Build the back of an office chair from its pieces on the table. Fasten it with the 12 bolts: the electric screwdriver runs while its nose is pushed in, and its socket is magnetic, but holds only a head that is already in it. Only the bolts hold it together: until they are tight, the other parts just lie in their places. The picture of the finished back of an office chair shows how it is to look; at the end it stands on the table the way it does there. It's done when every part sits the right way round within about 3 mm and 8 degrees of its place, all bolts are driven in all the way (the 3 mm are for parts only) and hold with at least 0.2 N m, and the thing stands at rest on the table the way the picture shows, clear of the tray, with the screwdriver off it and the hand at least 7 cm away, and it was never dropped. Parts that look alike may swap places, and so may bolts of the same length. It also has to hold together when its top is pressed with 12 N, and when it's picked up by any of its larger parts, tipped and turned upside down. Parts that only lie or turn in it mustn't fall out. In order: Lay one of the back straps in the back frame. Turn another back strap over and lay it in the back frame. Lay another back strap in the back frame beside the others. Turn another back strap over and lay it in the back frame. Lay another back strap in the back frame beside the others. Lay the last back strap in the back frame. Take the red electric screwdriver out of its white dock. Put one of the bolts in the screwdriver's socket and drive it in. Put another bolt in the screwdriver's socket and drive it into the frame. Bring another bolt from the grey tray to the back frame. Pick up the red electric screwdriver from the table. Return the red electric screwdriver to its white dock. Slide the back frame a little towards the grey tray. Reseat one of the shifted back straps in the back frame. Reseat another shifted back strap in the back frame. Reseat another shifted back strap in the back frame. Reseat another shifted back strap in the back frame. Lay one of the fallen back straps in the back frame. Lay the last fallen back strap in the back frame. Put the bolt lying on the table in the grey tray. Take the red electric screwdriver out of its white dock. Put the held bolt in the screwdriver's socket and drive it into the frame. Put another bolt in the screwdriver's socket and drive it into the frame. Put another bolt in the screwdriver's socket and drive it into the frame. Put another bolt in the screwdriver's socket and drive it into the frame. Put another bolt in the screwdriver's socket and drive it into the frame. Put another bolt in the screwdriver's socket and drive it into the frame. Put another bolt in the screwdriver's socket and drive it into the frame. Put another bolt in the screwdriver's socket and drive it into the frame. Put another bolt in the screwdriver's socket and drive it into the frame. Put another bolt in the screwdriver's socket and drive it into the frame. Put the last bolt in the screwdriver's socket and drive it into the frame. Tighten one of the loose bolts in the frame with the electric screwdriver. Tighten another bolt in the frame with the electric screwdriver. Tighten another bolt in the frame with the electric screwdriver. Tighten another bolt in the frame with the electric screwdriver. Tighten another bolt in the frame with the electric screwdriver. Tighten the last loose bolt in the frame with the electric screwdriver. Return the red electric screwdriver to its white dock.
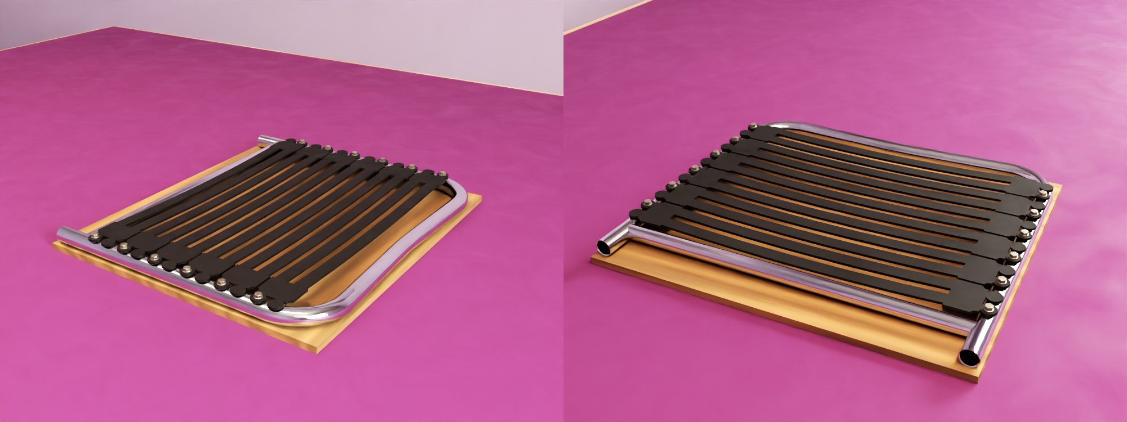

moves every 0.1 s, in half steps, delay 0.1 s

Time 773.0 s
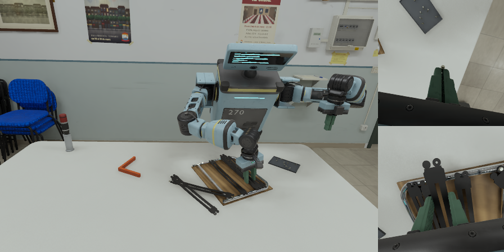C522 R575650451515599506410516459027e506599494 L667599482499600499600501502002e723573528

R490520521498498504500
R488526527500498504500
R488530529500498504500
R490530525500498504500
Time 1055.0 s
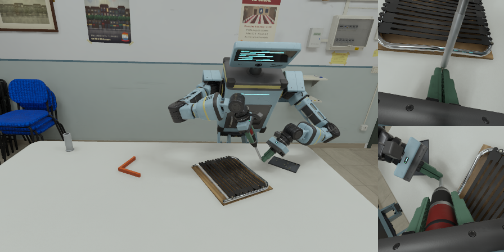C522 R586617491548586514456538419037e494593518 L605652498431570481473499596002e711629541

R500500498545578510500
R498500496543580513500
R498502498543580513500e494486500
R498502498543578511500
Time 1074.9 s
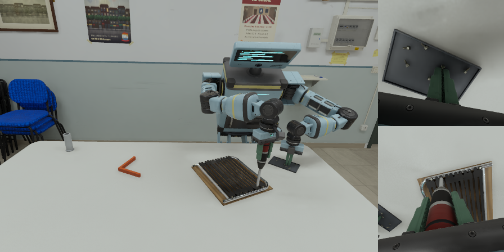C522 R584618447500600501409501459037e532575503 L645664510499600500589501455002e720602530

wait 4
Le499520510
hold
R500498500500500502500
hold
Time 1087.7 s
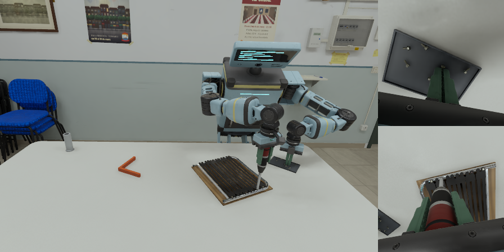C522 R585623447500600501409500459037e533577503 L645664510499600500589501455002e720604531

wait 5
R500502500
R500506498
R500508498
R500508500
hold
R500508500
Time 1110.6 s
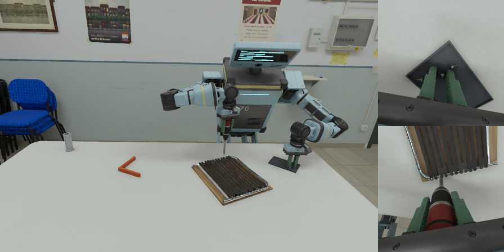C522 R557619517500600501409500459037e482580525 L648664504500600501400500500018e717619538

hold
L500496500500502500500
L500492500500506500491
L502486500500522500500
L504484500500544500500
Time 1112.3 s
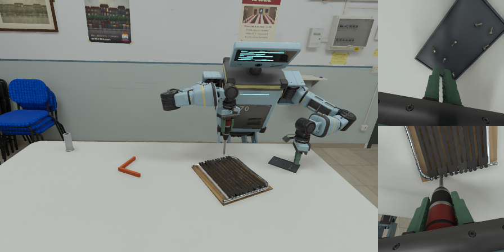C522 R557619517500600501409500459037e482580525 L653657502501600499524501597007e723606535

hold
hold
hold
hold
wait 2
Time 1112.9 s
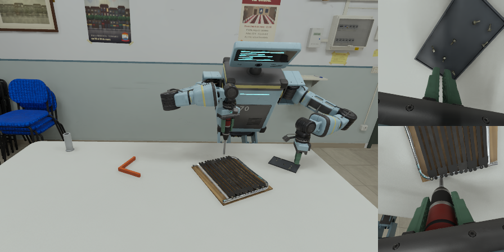C522 R557619517500600501409500459037e482580525 L653657502501600499526501596007e723605535

hold
hold
hold
hold
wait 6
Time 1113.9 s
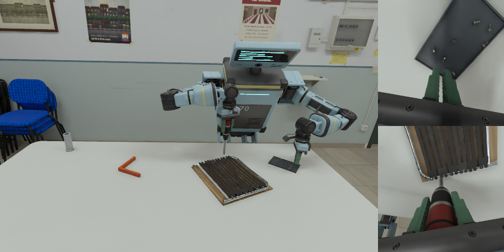C522 R557619517500600501409500459037e482580525 L653657502501600499526501596007e723605535

hold
hold
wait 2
L498502500
L496506502
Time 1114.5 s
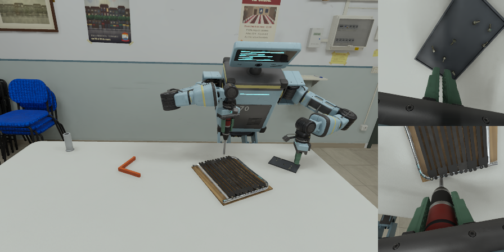C522 R557619517500600501409500459037e482580525 L653657502501600499526501596007e723605535

L496512502500502500500
L496518502500504500500
L494524504502506500500
L494522504
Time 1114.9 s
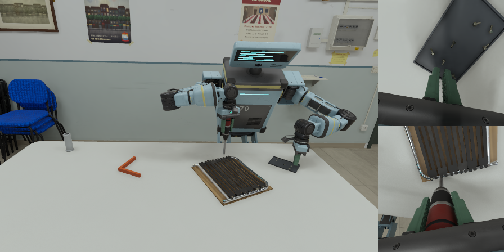C522 R557619517500600501409500459037e482580525 L652660502501600499528501596007e722606535

L496518502500502502500
L498512500
L500506500
L500502500
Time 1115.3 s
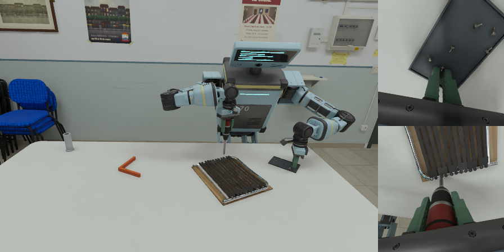C522 R557619517500600501409500459037e482580525 L651664503500600500530500595007e722608535

hold
hold
hold
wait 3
L500502500500500500497
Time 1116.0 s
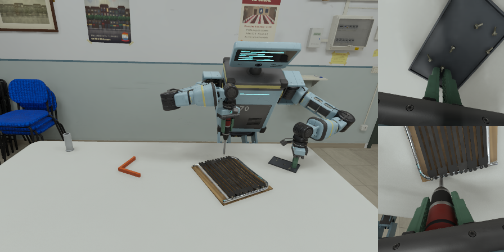C522 R557619517500600501409500459037e482580525 L651664503500600500530500595007e722608535

hold
hold
hold
hold
L500500502500500500497
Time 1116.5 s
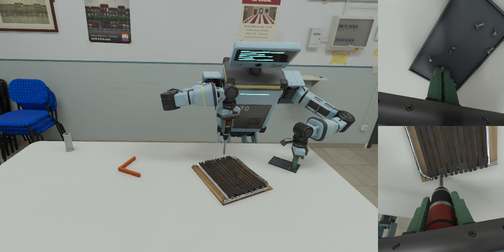C522 R557619517500600501409500459037e482580525 L651664503500600500530500595002e722608535

hold
hold
L500500500500500500505
Le496512504
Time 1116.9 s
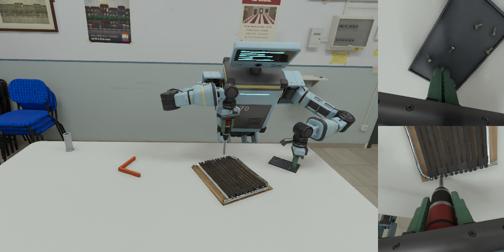C522 R557619517500600501409500459037e482580525 L651664503500600500530500595002e722608535

hold
hold
hold
hold
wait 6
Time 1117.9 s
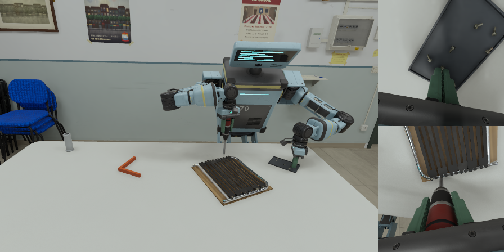C522 R557619517500600501409500459037e482580525 L651664503500600500530500595002e721610536

hold
hold
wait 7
R500502498
R500508496
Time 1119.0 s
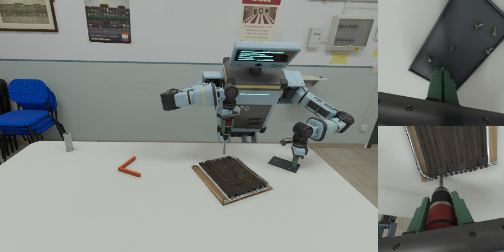C522 R557619517500600501409500459037e482580525 L651664503500600500530500595002e721610536

R502510496
R502508496
R500506498
R500504500
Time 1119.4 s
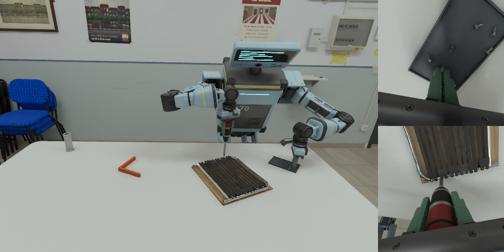C522 R557621516500600501409500459037e482581525 L651664503500600500530500595002e721610536

R500502500
hold
R500502500
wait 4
R500500500
R498498500
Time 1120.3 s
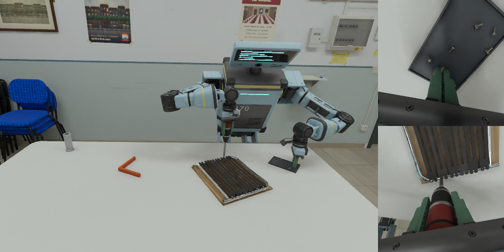C522 R557621516500600501409500459037e482582525 L651664503500600500530500595002e721610536

hold
R498498500
R498498500
hold
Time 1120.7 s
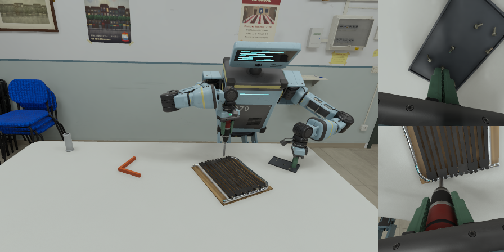C522 R557622516500600501409500459037e482582525 L651664503500600500530500595002e721610536

hold
R502498500
hold
hold
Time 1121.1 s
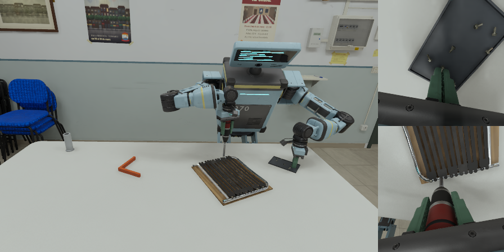C522 R557622516500600501409500459037e482582525 L651664503500600500530500595002e721610536

R500498498
hold
R500498500
hold
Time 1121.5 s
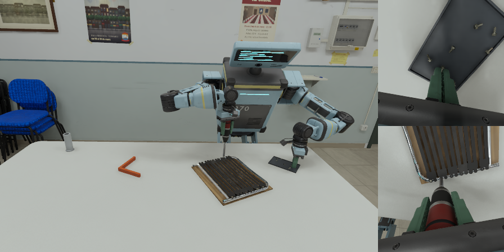C522 R557622515500600501409500459037e482582525 L651664503500600500530500595002e721610536

hold
hold
R502498502
R504498504
R504500502e504494496
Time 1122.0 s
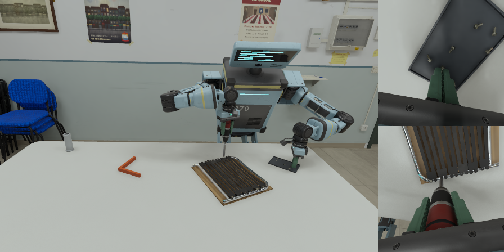C522 R557622516500600501409500459037e482582525 L651664503500600500530500595002e721610536

R502502500
hold
R500500500
R500502500
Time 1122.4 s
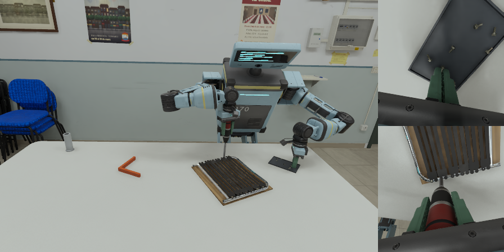C522 R557622516500600501409500459037e482581525 L651664503500600500530500595002e721610535

hold
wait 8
R502502500
R500508500
R500510500
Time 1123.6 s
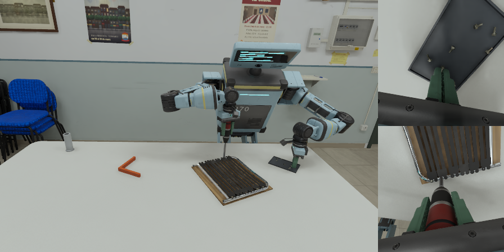C522 R558623516500600501409500459037e482582525 L651664503500600500530500595002e721610535

R500508500
hold
R500506500
hold
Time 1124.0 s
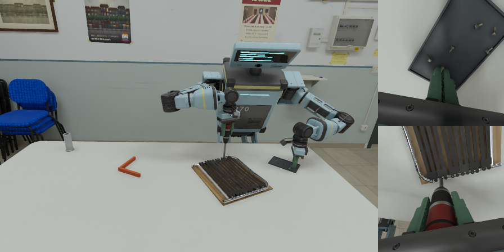C522 R557624516500600501409500459037e482582525 L651664503500600500530500595002e721610535

R498506500
hold
hold
hold
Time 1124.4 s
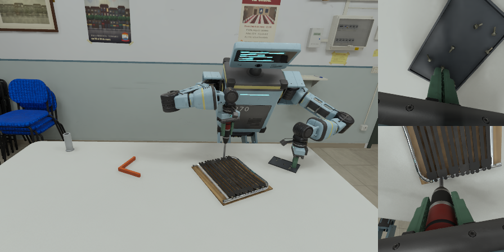C522 R557624516500600501409501459037e482582525 L651664503500600500530500595002e721610535

hold
hold
hold
hold
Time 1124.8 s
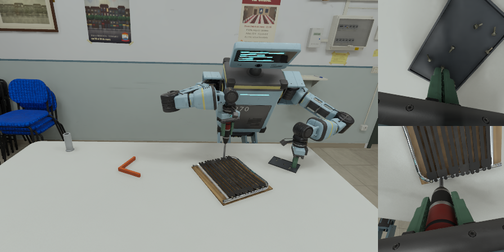C522 R557624516500600501409501459037e482582525 L651664503500600500530500595002e721610535

R500506502
hold
hold
hold
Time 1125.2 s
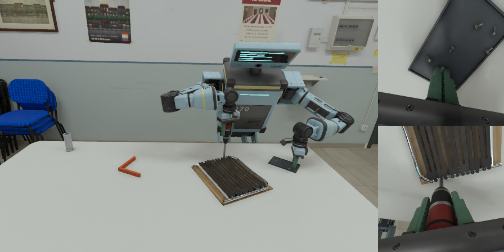C522 R557624516500600501409500459037e482582525 L651664503500600500530500595002e721610535

hold
hold
hold
hold
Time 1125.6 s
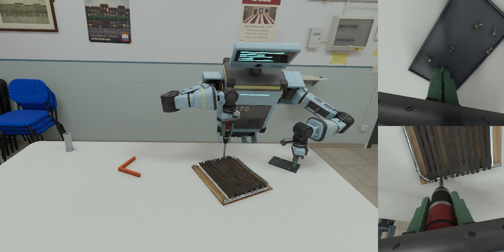C522 R557624516500600501409500459037e482582525 L651664503500600500530500595002e721610535

hold
hold
hold
R500506502
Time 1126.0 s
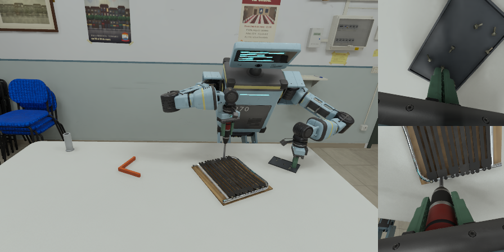C522 R557624516500600501409500459037e482582525 L651664503500600500530500595002e721610535

hold
hold
hold
R502504500
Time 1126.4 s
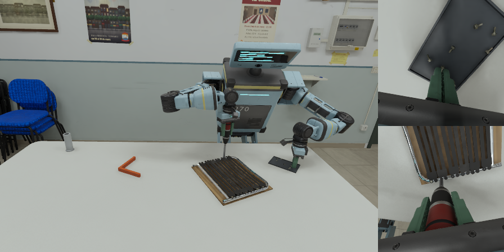C522 R557624516500600500409500459037e482582525 L651664503500600500530500595002e721610535

R500506500
hold
hold
hold
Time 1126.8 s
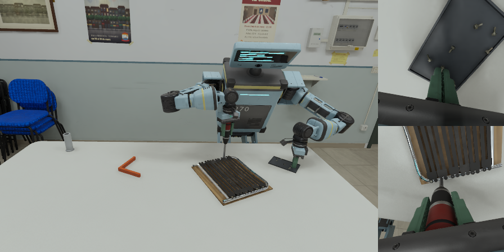C522 R557624516500600501409500458037e482582525 L651664503500600500530500595002e721610535

hold
hold
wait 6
R500502502
R498500502
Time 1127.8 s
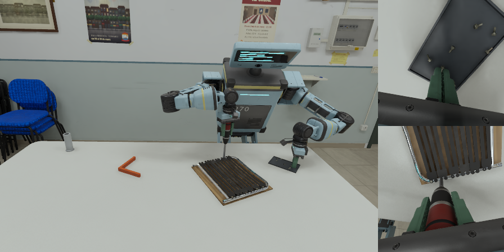C522 R557624516500600501409500459037e482582525 L651664503500600500530500595002e721610535

R498498502500498500500
R500500502500496500500
R500500502502494502500
R500498500502494502500
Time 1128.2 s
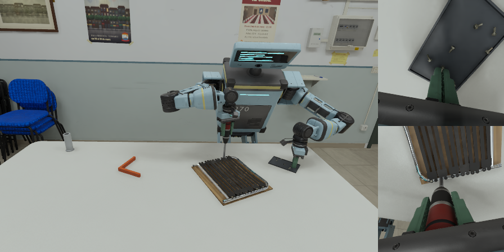C522 R557624516500600500410500457037e482582525 L651664503500600500530500595002e721610535

R500494500
R500490500
R500488502500500500500
hold
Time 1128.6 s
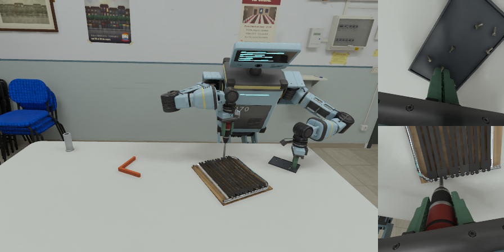C522 R557623516500600501411500455037e482582525 L651664503500600500530500595002e721610535

R500496500
hold
hold
L500500500500500500490
R500496500 L500498500
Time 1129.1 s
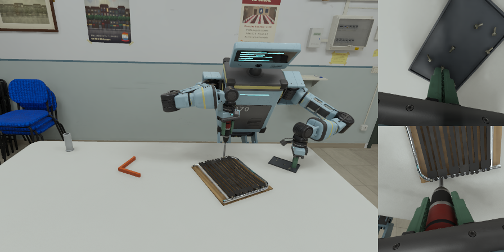C522 R557622516500600501411500455037e482582525 L651664503500600500530500595002e721610535

R500492500 L496492500
R500488500 L484486499498496506500
R500488500 L470482496497490514500
R506490494502506498500 L449480494496482524500
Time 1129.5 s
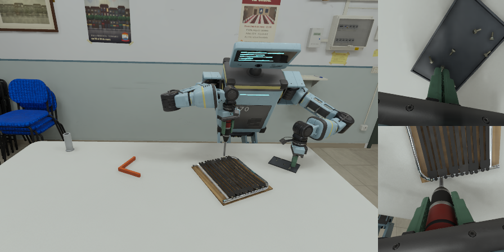C522 R557621516500600500411500455037e482581525 L649662502497600499528502596002e721610535

R511492487504512494500 L429478490495476533500
R518490476505524488500 L413482489495470543500
R527484466509536481500 L405486492498466548500
R538480453512546475500 L399486492500466552500e485538519
